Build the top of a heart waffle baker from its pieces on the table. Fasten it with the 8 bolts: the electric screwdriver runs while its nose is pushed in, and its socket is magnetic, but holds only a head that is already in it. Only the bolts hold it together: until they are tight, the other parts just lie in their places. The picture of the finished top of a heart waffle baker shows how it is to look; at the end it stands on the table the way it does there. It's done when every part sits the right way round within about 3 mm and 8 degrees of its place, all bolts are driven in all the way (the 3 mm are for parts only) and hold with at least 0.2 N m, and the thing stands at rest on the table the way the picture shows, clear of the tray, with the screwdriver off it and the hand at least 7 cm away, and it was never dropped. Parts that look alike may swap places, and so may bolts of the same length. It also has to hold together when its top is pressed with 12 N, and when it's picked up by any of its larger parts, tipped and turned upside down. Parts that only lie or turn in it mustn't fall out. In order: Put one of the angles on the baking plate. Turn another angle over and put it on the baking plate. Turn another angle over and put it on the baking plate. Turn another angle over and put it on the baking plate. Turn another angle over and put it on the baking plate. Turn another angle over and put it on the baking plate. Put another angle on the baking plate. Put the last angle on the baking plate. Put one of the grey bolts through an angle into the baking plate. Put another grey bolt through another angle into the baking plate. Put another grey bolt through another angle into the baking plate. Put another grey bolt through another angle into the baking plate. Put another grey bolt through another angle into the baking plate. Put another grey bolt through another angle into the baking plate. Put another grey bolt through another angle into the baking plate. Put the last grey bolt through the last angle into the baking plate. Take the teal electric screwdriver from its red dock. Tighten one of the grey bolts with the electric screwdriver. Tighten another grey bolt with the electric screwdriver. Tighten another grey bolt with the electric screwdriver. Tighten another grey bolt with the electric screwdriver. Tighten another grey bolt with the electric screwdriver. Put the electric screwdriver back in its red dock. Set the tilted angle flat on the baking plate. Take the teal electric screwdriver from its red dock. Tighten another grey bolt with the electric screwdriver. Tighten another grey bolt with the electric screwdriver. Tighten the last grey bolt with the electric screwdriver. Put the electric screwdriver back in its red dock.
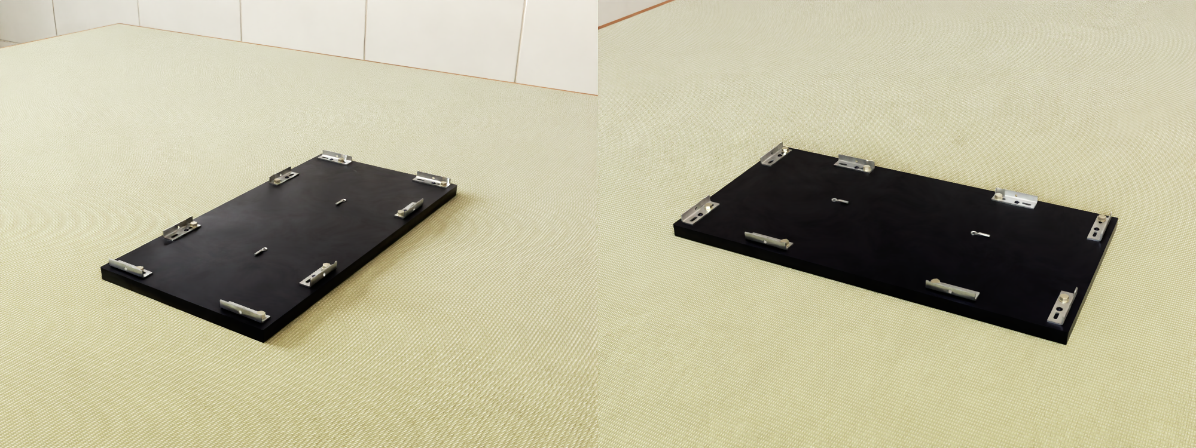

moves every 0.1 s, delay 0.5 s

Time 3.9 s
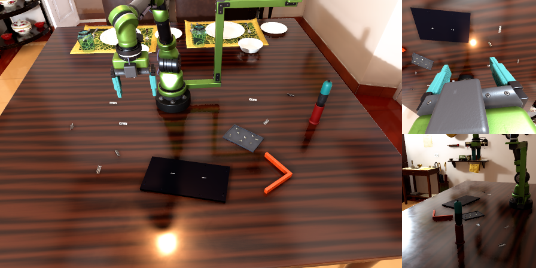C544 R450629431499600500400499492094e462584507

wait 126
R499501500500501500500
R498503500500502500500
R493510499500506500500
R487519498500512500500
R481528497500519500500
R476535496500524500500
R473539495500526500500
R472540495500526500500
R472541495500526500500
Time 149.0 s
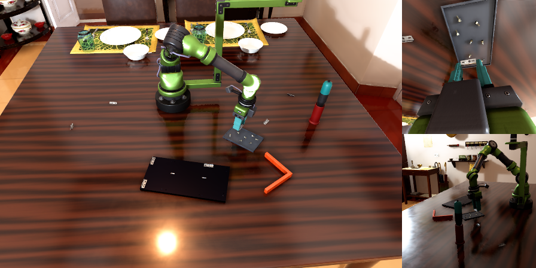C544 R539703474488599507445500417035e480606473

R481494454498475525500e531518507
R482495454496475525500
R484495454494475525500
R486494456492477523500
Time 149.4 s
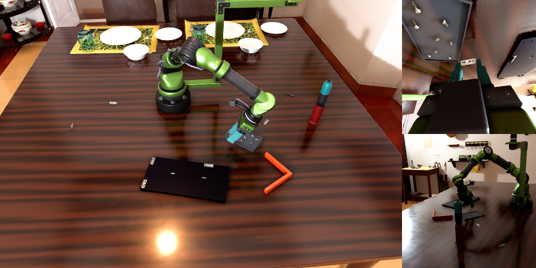C544 R528702454448585509483500401035e493615471

R488494460492479521500
R492498470493483516500
R496503482495489510500
R498510491497494505500
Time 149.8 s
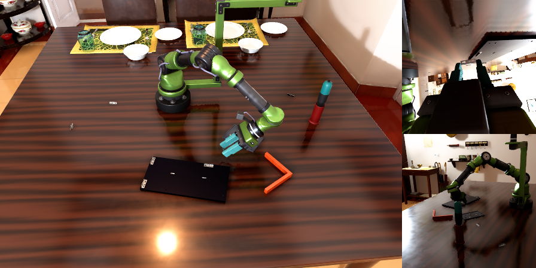C544 R520700436423563489514500401035e506623474

R499516496
R500515498e501513494
R501510499
R500505500
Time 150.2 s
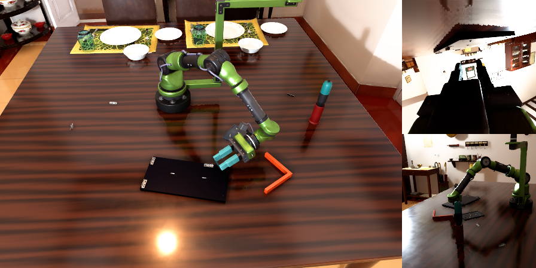C544 R513698417416531455547500412035e513628476

hold
hold
hold
hold
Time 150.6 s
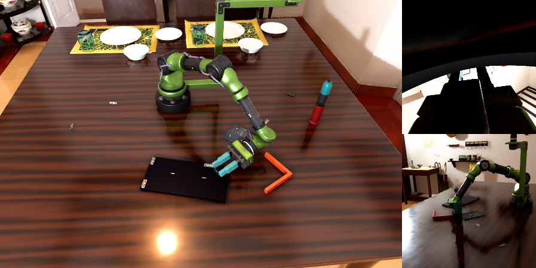C544 R513703415417526450552500414035e515634474

hold
R500502499
R500503499
R500503500
R500503500
R500503501
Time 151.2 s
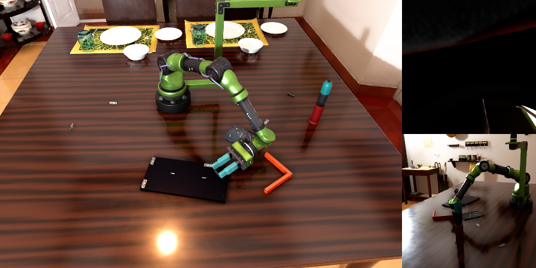C544 R513704415417526450552500414035e515634474

R500502501
R500502500
R500502500
R500502500
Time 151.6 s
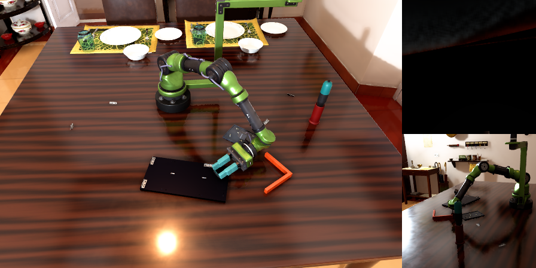C544 R513705414417526450552500414035e515635474

R500503500
R500500500
hold
hold
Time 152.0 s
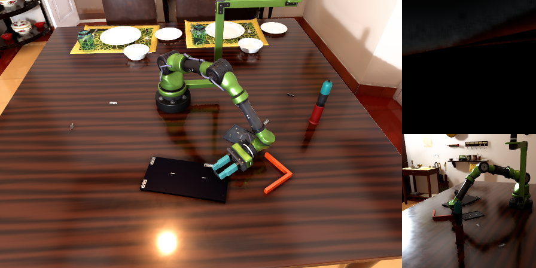C544 R513706415417526450552500414035e515636474

hold
hold
hold
R500500500500500500515
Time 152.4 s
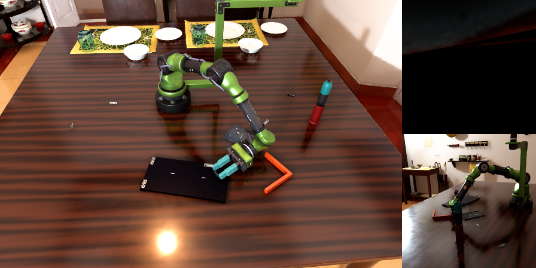C544 R513706415417526450552500414035e515636474

hold
hold
hold
hold
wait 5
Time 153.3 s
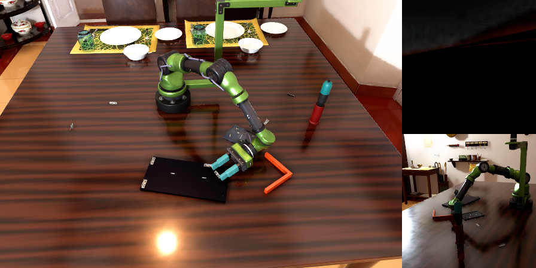C544 R513706415417526450552500414050e515636474

hold
hold
hold
hold
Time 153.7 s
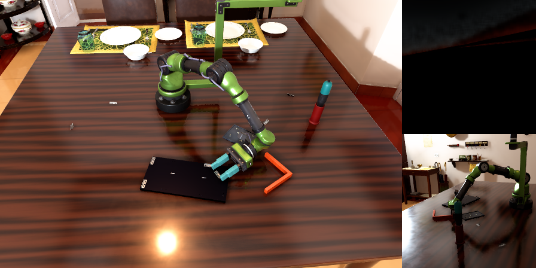C544 R513706415417526450552500414050e515636474

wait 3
R500498499
R499494499500500500504
R499489500501500498500
R499486500502500496500
R499490499506500489500
R498498499511500481500
R498504499516501474500
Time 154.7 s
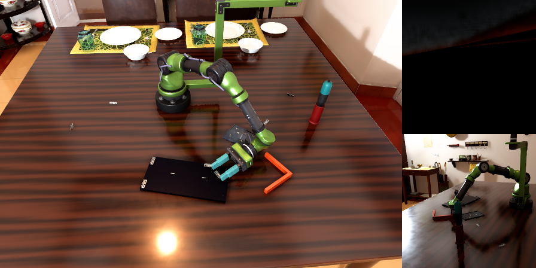C544 R513706414417526450552500414050e515636474

R499507499519501470500e446475484
R500507500519500468500
R501506500519500467500
R502505501519500467500
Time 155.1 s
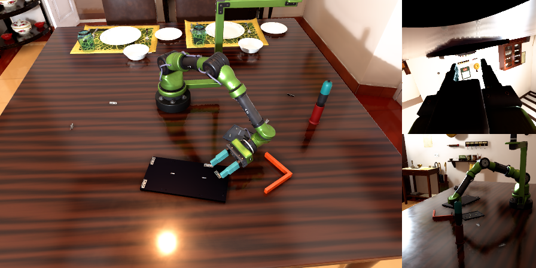C544 R512701414420535451552500414054e510628473

R502504501519500468500e442503489
R502501500516500473500
R501500500512500479500
R501501500508500486500
